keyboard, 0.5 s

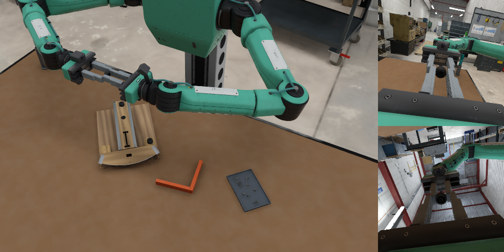R -265 695 875, 88 0 -47, 47 0 88, 35. L -244 691 863, -88 0 47, 47 0 88, 21. Base. Camera 1034, 0 73 69, 100 0 0

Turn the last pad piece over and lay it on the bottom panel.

R> a28 x2 L> x5
